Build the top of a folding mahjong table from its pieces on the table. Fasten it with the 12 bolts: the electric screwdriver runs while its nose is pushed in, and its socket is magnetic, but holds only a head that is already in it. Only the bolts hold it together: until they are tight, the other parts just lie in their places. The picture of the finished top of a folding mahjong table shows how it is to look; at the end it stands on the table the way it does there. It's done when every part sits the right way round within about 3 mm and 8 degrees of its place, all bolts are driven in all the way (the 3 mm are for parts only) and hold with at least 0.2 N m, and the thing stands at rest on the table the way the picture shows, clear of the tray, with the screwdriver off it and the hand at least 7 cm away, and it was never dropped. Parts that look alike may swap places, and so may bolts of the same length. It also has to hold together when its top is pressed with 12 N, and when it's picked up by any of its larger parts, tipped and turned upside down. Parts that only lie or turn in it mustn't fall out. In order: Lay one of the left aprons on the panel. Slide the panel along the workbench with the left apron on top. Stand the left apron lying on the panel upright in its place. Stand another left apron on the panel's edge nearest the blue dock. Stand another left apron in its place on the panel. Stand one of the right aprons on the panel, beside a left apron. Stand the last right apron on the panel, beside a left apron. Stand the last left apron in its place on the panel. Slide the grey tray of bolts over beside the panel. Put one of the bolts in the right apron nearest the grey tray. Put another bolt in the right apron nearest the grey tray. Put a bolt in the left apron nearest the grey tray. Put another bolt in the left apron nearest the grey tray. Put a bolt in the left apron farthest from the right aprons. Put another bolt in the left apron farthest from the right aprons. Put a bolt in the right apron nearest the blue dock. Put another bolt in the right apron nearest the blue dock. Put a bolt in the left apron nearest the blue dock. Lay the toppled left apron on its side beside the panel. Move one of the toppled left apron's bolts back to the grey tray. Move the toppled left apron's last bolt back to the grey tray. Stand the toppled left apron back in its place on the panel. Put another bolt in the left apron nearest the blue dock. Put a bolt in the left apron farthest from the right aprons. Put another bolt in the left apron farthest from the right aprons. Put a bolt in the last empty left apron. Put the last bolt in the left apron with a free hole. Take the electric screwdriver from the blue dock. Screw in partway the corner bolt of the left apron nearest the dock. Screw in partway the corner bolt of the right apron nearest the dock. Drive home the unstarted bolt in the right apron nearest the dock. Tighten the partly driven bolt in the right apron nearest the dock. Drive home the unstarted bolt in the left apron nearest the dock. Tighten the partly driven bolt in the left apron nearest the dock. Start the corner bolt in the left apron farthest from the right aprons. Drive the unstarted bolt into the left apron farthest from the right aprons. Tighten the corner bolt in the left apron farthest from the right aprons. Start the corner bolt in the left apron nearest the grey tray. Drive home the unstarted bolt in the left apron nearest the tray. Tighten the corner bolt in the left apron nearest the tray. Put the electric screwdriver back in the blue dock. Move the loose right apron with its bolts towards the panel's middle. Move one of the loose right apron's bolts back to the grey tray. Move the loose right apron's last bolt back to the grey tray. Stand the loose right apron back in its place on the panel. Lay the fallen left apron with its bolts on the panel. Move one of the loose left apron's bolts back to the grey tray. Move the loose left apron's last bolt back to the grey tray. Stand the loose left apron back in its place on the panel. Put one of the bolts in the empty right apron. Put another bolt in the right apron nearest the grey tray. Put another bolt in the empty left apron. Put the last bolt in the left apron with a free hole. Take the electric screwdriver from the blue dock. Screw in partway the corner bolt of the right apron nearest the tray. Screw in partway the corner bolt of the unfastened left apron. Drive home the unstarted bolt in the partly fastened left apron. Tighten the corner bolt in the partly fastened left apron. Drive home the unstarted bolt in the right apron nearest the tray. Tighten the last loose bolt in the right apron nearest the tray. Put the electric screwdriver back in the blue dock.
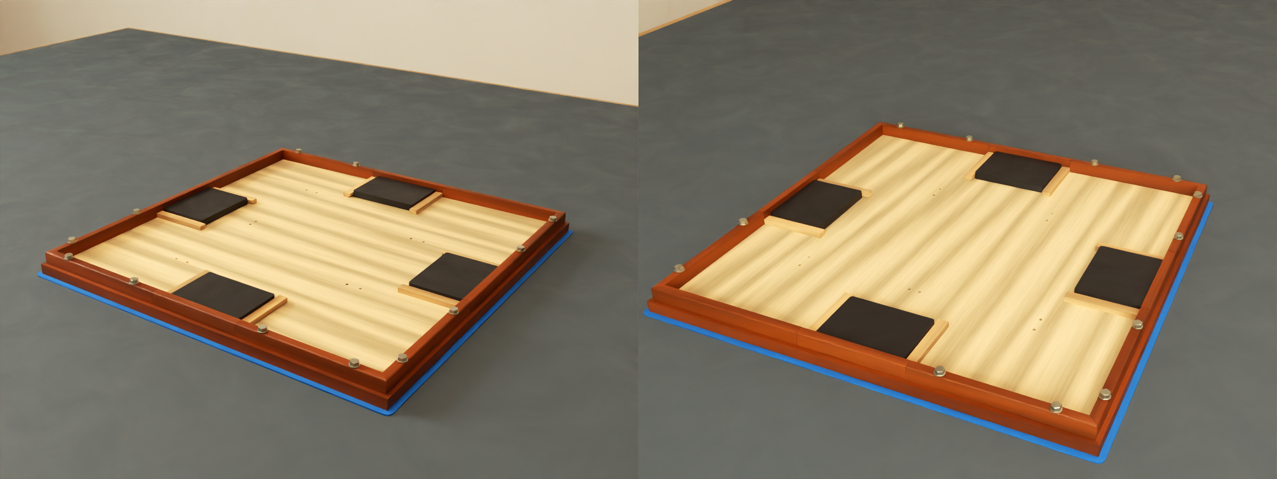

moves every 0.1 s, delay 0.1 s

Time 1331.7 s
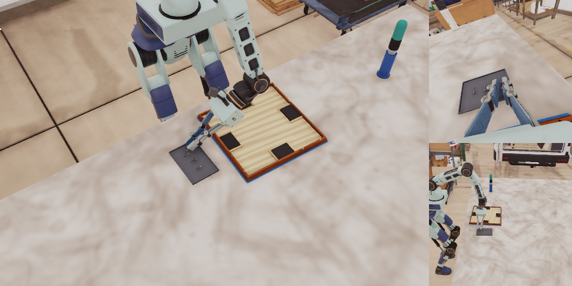C551 R480769466429558460451500587010e501647509

R500504500
hold
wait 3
R500501500500500500495
R500501500500500500495
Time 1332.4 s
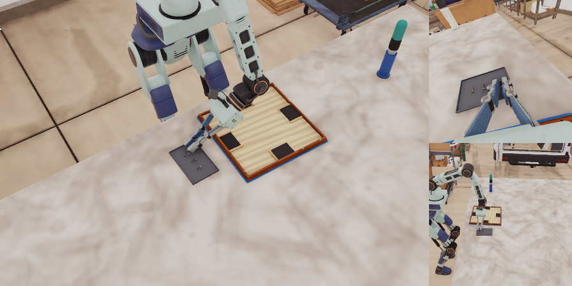C551 R481771466429558460450500587010e501649508

R500501500500500500495
hold
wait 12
R500499500
R500498500
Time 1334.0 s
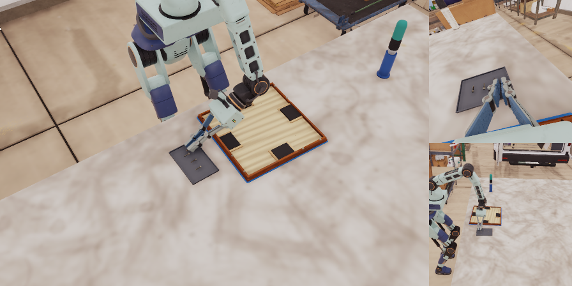C551 R481771466429557459450500587006e502649508

R500494500
R501489501501500499500
R502485502503500495500
R504485503506500489500
